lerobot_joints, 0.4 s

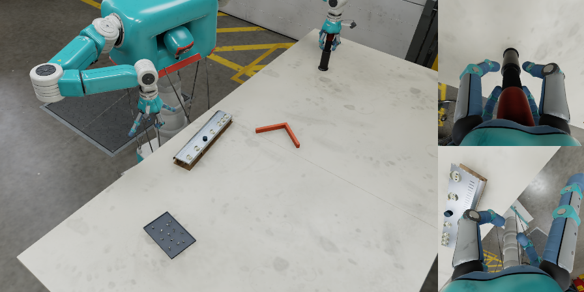R joints 63 78 -58 134 -90 87 66, 340 -290 140, 0 0 -100, -100 -6 0, 30, tips 0 -22 111, 95 0 110, 0 22 111, -95 0 110. L joints 57 99 -70 82 -75 74 -11, 393 629 125, 0 0 -100, 99 -12 0, 53, tips 0 34 123, 33 0 123, 0 -33 123, -33 0 123. Torso joints 390. Base. Camera 1307 -829 1091, -54 47 -70, 66 75 0
{"right_j1.pos": 63.3, "right_j2.pos": 78.5, "right_j3.pos": -58.0, "right_j4.pos": 133.6, "right_j5.pos": -90.1, "right_j6.pos": 87.4, "right_j7.pos": 65.6, "right_grip.pos": 24, "right_thumb_x.pos": 0.0, "right_thumb_y.pos": -21.9, "right_thumb_z.pos": 110.7, "right_index_x.pos": 95.0, "right_index_y.pos": 0.0, "right_index_z.pos": 109.7, "right_middle_x.pos": 0.0, "right_middle_y.pos": 21.9, "right_middle_z.pos": 111.2, "right_ring_x.pos": -94.7, "right_ring_y.pos": 0.0, "right_ring_z.pos": 109.9, "left_j1.pos": 56.6, "left_j2.pos": 98.6, "left_j3.pos": -70.3, "left_j4.pos": 81.9, "left_j5.pos": -75.0, "left_j6.pos": 74.0, "left_j7.pos": -11.4, "left_grip.pos": 42, "left_thumb_x.pos": 0.0, "left_thumb_y.pos": 33.6, "left_thumb_z.pos": 123.1, "left_index_x.pos": 32.6, "left_index_y.pos": 0.0, "left_index_z.pos": 122.9, "left_middle_x.pos": 0.0, "left_middle_y.pos": -32.7, "left_middle_z.pos": 122.8, "left_ring_x.pos": -32.7, "left_ring_y.pos": 0.0, "left_ring_z.pos": 123.1, "t1.pos": 389.7, "forward.pos": 0.0, "left.pos": 0.0, "turn_left.pos": 0.0}

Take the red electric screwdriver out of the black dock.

{"right_j1.pos": 63.3, "right_j2.pos": 78.4, "right_j3.pos": -58.1, "right_j4.pos": 133.5, "right_j5.pos": -90.1, "right_j6.pos": 87.5, "right_j7.pos": 65.6, "right_grip.pos": 24, "right_thumb_x.pos": 0.0, "right_thumb_y.pos": -21.1, "right_thumb_z.pos": 110.7, "right_index_x.pos": 97.0, "right_index_y.pos": 0.0, "right_index_z.pos": 107.7, "right_middle_x.pos": 0.0, "right_middle_y.pos": 22.0, "right_middle_z.pos": 111.1, "right_ring_x.pos": -96.8, "right_ring_y.pos": 0.0, "right_ring_z.pos": 107.9, "left_j1.pos": 56.3, "left_j2.pos": 98.2, "left_j3.pos": -70.4, "left_j4.pos": 81.5, "left_j5.pos": -75.2, "left_j6.pos": 73.7, "left_j7.pos": -11.5, "left_grip.pos": 44, "left_thumb_x.pos": 0.0, "left_thumb_y.pos": 34.5, "left_thumb_z.pos": 123.3, "left_index_x.pos": 34.4, "left_index_y.pos": 0.0, "left_index_z.pos": 123.2, "left_middle_x.pos": 0.0, "left_middle_y.pos": -34.5, "left_middle_z.pos": 123.1, "left_ring_x.pos": -34.6, "left_ring_y.pos": 0.0, "left_ring_z.pos": 123.4, "t1.pos": 389.6, "forward.pos": 0.0, "left.pos": 0.0, "turn_left.pos": 0.0}
